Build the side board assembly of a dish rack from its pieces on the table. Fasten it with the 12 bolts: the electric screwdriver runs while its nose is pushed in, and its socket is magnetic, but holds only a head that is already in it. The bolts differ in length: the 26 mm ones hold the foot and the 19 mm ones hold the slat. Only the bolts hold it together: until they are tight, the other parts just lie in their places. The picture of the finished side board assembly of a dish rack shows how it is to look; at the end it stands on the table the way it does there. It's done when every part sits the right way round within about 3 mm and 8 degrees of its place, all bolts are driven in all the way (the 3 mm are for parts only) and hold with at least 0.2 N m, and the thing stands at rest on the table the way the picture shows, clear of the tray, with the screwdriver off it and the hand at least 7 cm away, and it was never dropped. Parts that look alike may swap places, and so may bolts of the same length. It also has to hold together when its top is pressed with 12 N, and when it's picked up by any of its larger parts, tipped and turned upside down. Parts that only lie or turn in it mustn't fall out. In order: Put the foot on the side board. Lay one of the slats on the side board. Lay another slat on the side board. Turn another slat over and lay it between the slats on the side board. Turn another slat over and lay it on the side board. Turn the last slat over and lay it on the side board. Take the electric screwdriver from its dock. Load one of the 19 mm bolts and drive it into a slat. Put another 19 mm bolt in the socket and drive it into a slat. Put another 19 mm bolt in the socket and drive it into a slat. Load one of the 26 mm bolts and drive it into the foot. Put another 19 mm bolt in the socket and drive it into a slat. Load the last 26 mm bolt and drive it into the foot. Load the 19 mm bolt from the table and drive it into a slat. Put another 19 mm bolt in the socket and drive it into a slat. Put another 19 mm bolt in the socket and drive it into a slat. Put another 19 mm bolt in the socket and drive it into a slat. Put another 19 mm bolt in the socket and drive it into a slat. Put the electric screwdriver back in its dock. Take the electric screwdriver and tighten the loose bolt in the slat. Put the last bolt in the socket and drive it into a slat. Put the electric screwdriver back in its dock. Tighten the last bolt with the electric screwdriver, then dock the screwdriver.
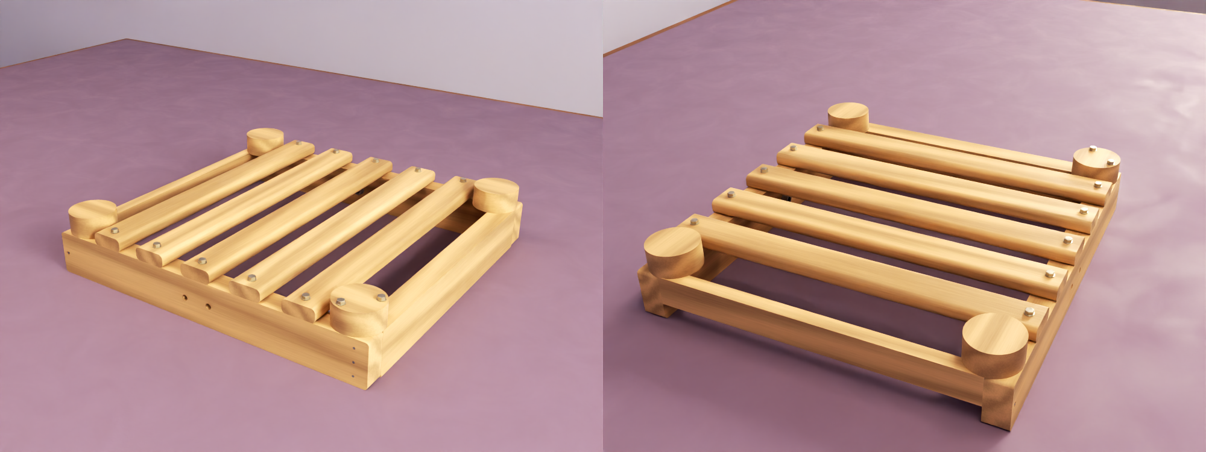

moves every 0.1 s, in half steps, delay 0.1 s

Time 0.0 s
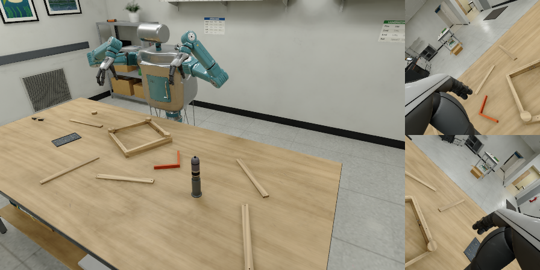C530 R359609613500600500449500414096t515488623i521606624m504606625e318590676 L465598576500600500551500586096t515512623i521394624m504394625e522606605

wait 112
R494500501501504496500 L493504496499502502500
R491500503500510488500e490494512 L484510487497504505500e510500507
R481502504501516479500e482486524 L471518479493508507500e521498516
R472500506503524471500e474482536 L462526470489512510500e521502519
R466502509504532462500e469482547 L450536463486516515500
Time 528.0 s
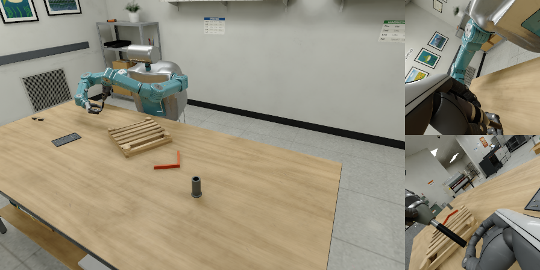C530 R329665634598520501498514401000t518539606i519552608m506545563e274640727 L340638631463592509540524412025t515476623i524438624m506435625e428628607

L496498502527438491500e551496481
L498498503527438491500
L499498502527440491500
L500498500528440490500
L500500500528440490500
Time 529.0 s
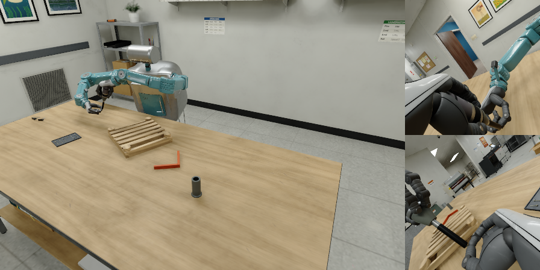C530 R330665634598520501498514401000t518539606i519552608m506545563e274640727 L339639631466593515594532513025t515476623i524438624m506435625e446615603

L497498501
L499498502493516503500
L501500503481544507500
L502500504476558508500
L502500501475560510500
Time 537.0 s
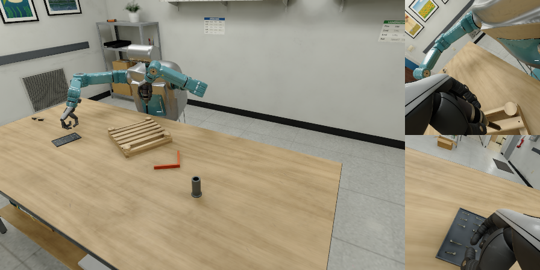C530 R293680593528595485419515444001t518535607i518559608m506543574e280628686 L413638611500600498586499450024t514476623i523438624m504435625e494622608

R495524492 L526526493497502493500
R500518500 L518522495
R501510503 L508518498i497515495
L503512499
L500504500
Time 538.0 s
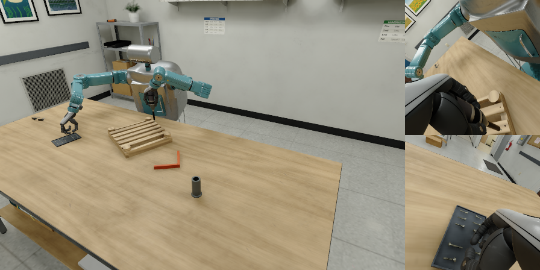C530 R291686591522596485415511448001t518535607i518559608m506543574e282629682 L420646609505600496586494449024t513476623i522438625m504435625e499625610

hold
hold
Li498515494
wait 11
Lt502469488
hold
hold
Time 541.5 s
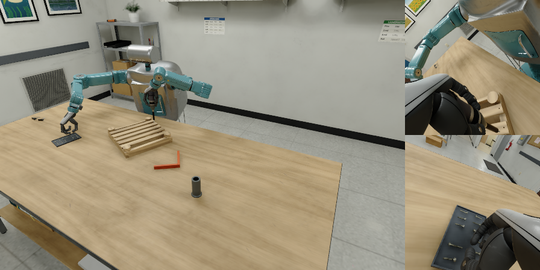C530 R291686591522596485415511448001t518535607i518559608m506543574e282629682 L421647611505600496586494449023t511476623i522440624m498436624e500626611

L500506500i498513495m503522489
L498506499m497515494
L497504501t504470490m496514494
L497502501t504471490i498512495m497517492
L499504502t505471491m498518492
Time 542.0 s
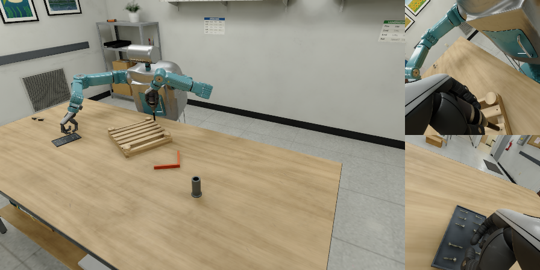C530 R291686591522596485415511448001t518535607i518559608m506543574e282629682 L420649612505600496586494449024t510476623i522439624m508434625e501627611

L499508502m498519491
L500508500t506471490
hold
L500506500t506469489i498513495
Lt505468489m498520491
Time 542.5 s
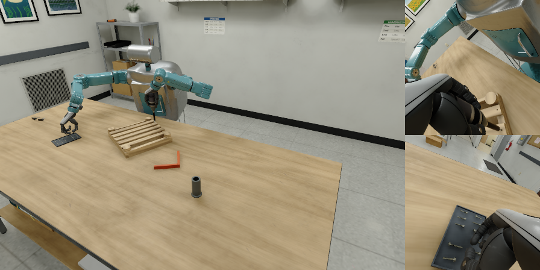C530 R291686591522596485415511448001t518535607i518559608m506543574e282629682 L420649612505600496586493449024t512476623i523440624m507434625e501627611

Li498514494
Lt506468488m498520490
hold
hold
hold
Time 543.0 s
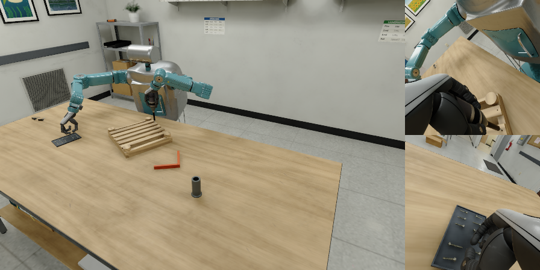C530 R291686591522596485415511448001t518535607i518559608m506543574e282629682 L420649612505600496586494449024t513476623i523439624m506435625e501627611

L503498499501496498500
L504492498501494498500
L504494498
hold
hold
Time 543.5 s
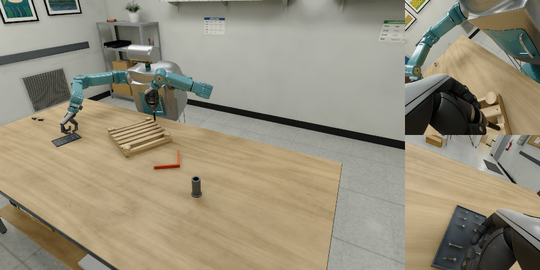C530 R291686591522596485415511448001t518535607i518559608m506543574e282629682 L421649612506600497587493451024t513476623i523439624m506435625e501627611

L497498501
L497500501t506468488
L497502501
hold
L499502502
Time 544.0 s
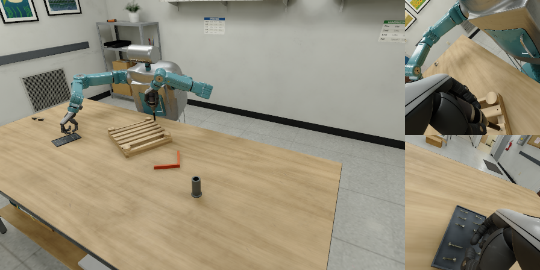C530 R291686591522596485415511448001t518535607i518559608m506543574e282629682 L420649612506600496587493451024t514476623i523439624m506435625e501627611

Lm499520490
L500502500
hold
Lm500521490
hold
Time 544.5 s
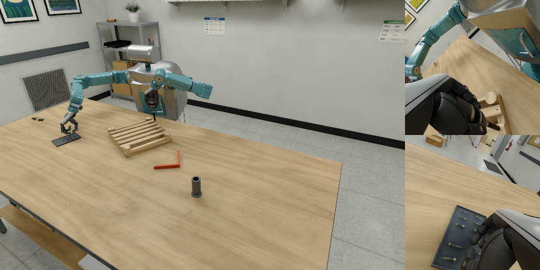C530 R291686591522596485415511448001t518535607i518559608m506543574e282629682 L420650612506600496587493451024t514476623i523439624m505435625e501627611

hold
Lm500520490
hold
L500500500
L500508500
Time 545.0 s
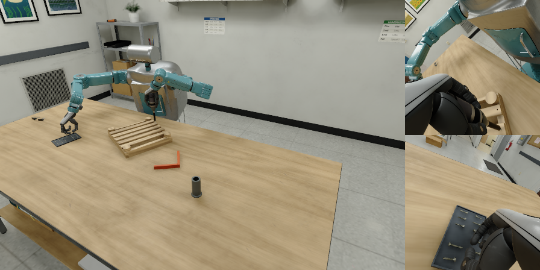C530 R291686591522596485415511448001t518535607i518559608m506543574e282629682 L420650612506600496587493451024t514476623i523439624m507435625e501627611

L502510501
L503508502
L503504502
L497502501
L496502499
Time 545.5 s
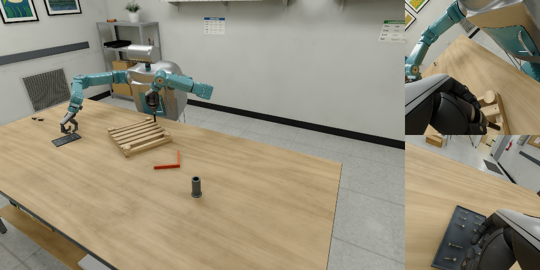C530 R291686591522596485415511448001t518535607i518559608m506543574e282629682 L421652612505600496587493451024t514476623i523439624m507435625e502628612

L499500497
L504500498
L503500502
L499502504
L498502499
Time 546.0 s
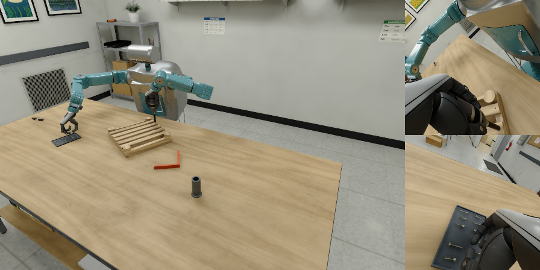C530 R291686591522596485415511448001t518535607i518559608m506543574e282629682 L420652612505600496587494451024t514476623i523439624m507435625e502628612

L498502496
L501504498
L503504502t505468488
L502506501
L500508500
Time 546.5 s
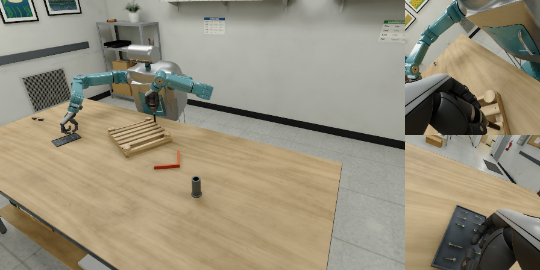C530 R291686591522596485415511448001t518535607i518559608m506543574e282629682 L420652612505600496587494451024t514476623i523439624m507435625e502628611

L500510500
L499512502
hold
L500510500
L500510500
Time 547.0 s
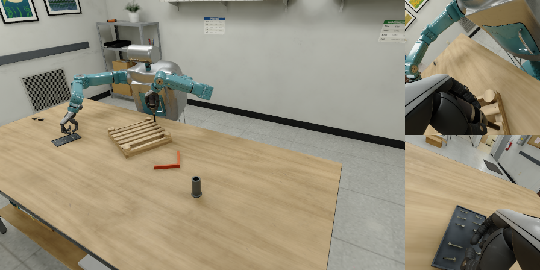C530 R291686591522596485415511448001t518535607i518559608m506543574e282629682 L420653612505600496587493451024t514476623i523439624m507435625e502629611

Le507498504
L502510501
hold
hold
L500510500
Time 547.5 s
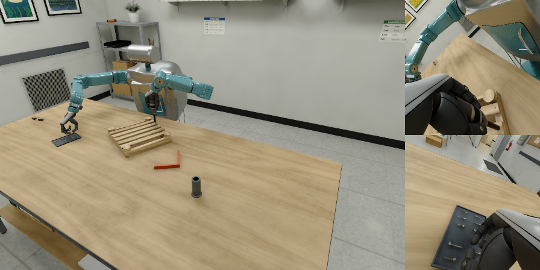C530 R291686591522596485415511448001t518535607i518559608m506543574e282629682 L420653612505600496587493451024t514476623i523439624m507435625e502628612

hold
hold
hold
hold
Li498514495
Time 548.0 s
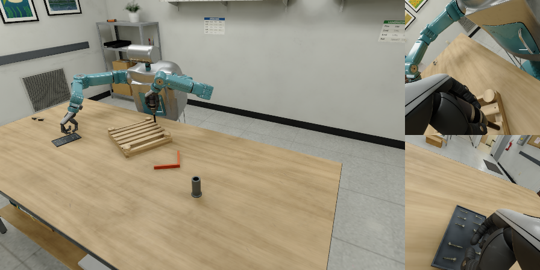C530 R291686591522596485415511448001t518535607i518559608m506543574e282629682 L420653612506600496587493451024t514476623i523439624m507435625e502628612

L502510501t506468488
hold
hold
L500510500
L500512500t505468488
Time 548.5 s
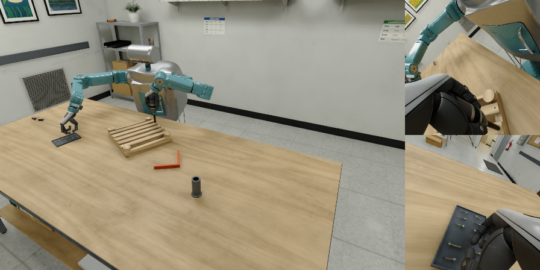C530 R291686591522596485415511448001t518535607i518559608m506543574e282629682 L420654612505600496587493451024t515476623i523439624m507435624e502628612

hold
hold
hold
Lm498519491
Li498513494
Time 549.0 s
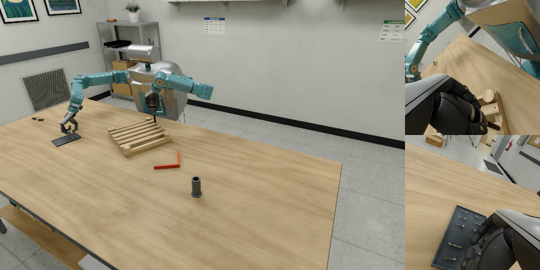C530 R291686591522596485415511448001t518535607i518559608m506543574e282629682 L420654612505600496587493451024t515476623i523439624m507435624e502629612

hold
hold
Lm501519491
Lt504468488
L501510498
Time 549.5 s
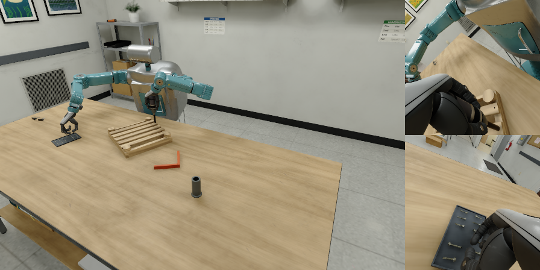C530 R291686591522596485415511448001t518535607i518559608m506543574e282629682 L420654612506600496587493451024t515476623i522439624m506435624e502629612

L503512499
L503514499i498513495
hold
L503516499
L503518499
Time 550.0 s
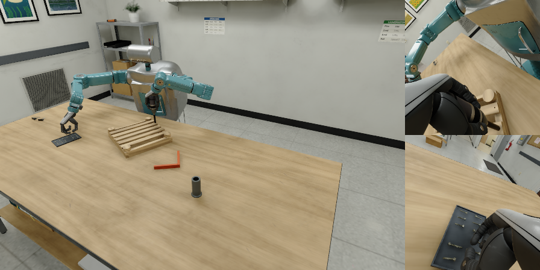C530 R291686591522596485415511448001t518535607i518559608m506543574e282629682 L420654612505600496587494451024t515476623i522439624m508435624e502629612

hold
Lt504467488i499514495m498517493
L502518501
Lm498517492
hold
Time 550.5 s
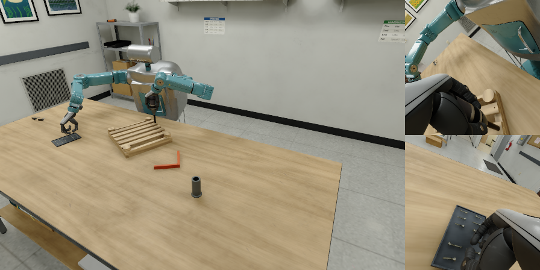C530 R291686591522596485415511448001t518535607i518559608m506543574e282629682 L420655612505600496587493451024t515476623i524440624m506435624e503629612

L501518498
hold
hold
hold
hold
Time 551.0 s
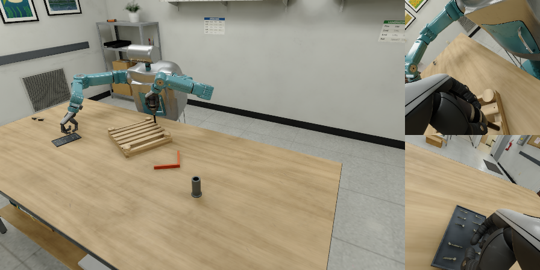C530 R291686591522596485415511448001t518535607i518559608m506543574e282629682 L420655612505600496587493451024t515476623i524440624m506435624e503629612

hold
hold
hold
L503516499
L503518499
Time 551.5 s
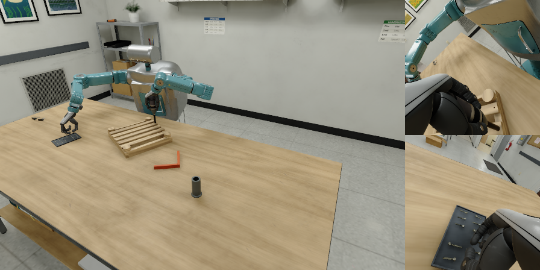C530 R291686591522596485415511448001t518535607i518559608m506543574e282629682 L420655612505600496587493451024t515476623i524440624m506435624e503629612

hold
hold
hold
hold
hold
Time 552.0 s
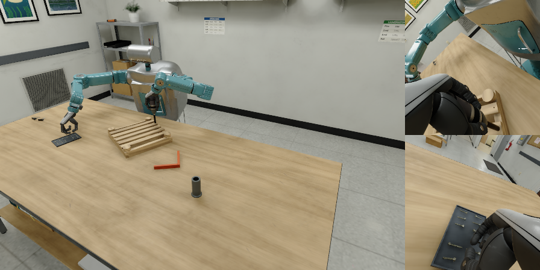C530 R291686591522596485415511448001t518535607i518559608m506543574e282629682 L420655612505600496587494452023t518476623i524440624m505435624e503629612

hold
hold
Lt500469488i497513495
Lm501516493
hold
L503518499t500475492i498510496m500513495
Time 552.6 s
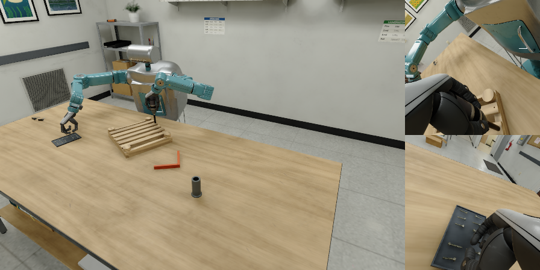C530 R291686591522596485415511448001t518535607i518559608m506543574e282629682 L420655612505600495587494452022t519475623i523439624m505435624e503629612

Lt500490498i499504499m500505499
Lt500501500i500499500m499500500
Lt500501500i500499500m500499500
Lt500501500i500498500m500498500
Lt500501500i500498500m500498500
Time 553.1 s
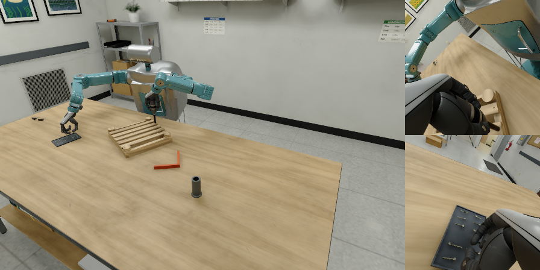C530 R291686591522596485415511448001t518535607i518559608m506543574e282629682 L420655612505600496587494451027t519478624i523437624m505433625e503629612

Lt500504500i500493500m500495500
Lt498504500i500491500m501494500
Lt496503501i500493501
Lt496501501i500496501
L502518497500500500500t496500501m501500501
L499518494496500502500i500499500
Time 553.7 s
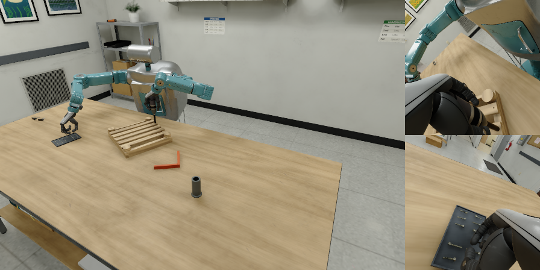C530 R291686591522596485415511448001t518535607i518559608m506543574e282629682 L420655612505600496587494451040t516483624i523428625m505427625e503629612

L498518492491500503500t498498500i500502500
L500518493491500503500t500495500i500501500m500501500
Lt501483497i500507499m500507498
Lt503469491i499513496m500513495
Lt503464486i498517495m499516493
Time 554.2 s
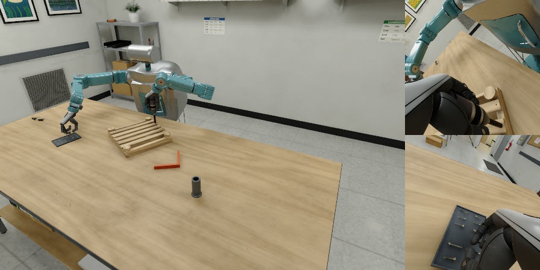C530 R291686591522596485415511448001t518535607i518559608m506543574e282629682 L420655611502599490588493452034t515478624i523430625m506429625e504629613

Lt502471490i499510497m499509496
Lt502476492i499507498m500506498
L499516497502502501500t503468487i499512496m500510496
Lt503466486i498513496m500512495
Lt503465486
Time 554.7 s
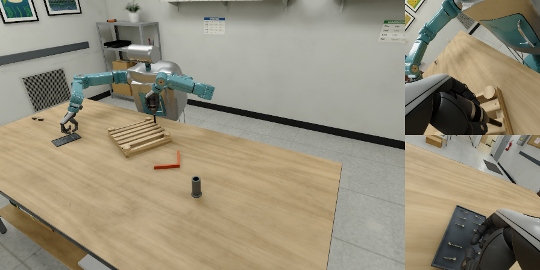C530 R291686591522596485415511448001t518535607i518559608m506543574e282629682 L420655611503599490587493452025t516475624i524434624m506434623e504629613

hold
hold
Lt503465485
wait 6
L498512499502498501500
L501500498502494501500
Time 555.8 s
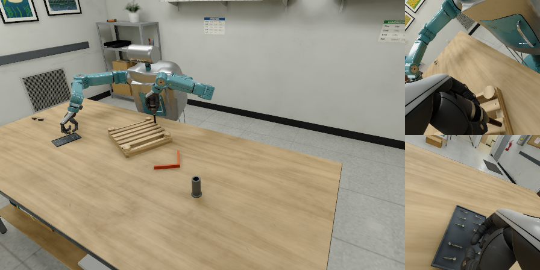C530 R291686591522596485415511448001t518535607i518559608m506543574e282629682 L420655611503599490587493452025t516474624i523434624m506434623e504629613

L504492498
L503490499501502503500
L501490498501506503500t503466486
L500486500500502500500
L499486502500496500500
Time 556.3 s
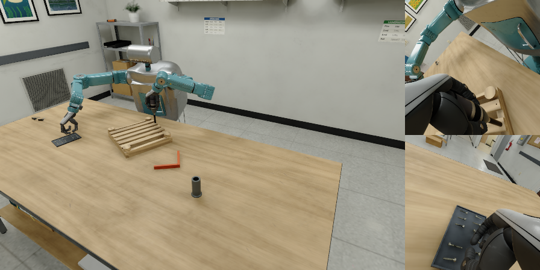C530 R291686591522596485415511448001t518535607i518559608m506543574e282629682 L421653611502600491587494452025t516474624i523434624m506434623e504629613

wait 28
Lt504466486
Li498514495
hold
hold
hold
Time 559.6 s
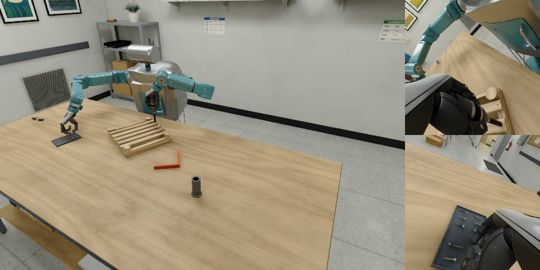C530 R291686591522596485415511448001t518535607i518559608m506543574e282629682 L421652611503600491588493453025t516474624i523434624m506434623e504628613

hold
hold
hold
hold
hold
Lt503466486
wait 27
Lm499513494
hold
hold
hold
hold
hold
hold
hold
hold
hold
hold
hold
hold
hold
hold
hold
hold
hold
hold
hold
Lt503466486
hold
hold
hold
hold
hold
hold
hold
Lm501513494
hold
hold
hold
hold
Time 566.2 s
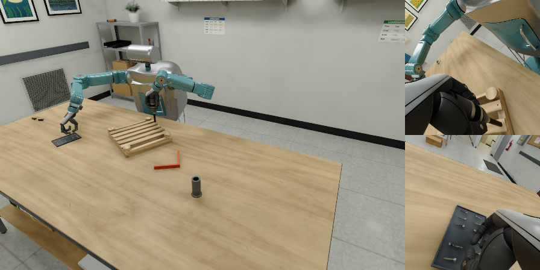C530 R291686591522596485415511448001t518535607i518559608m506543574e282629682 L421652611503600491588493453025t516474624i523434624m506434623e504628613

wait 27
R501500498
R504504493
R508510488
R510516485
R509518482
R507520486
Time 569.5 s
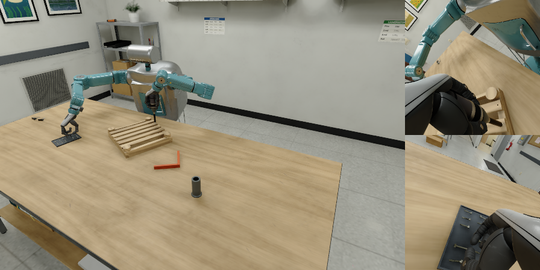C530 R293688588522596485415511448001t518535607i518559608m506543574e283630679 L421652611503600491588493453025t516474624i523434624m506434623e504628613

R504520491
R502516497
R501512498
R500512500
R500510500
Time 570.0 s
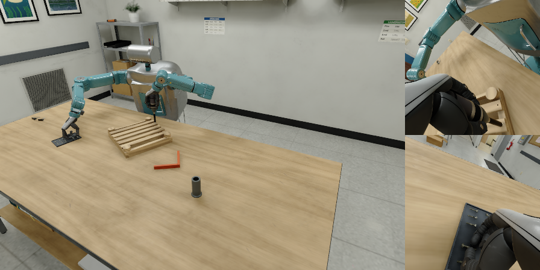C530 R294692586522596485415511448000t518535607i518558608m506543574e284633677 L421652611503600491588493453025t516474624i523434624m506434623e504628613

R501508503
Ri500501501
hold
hold
Ri499502502
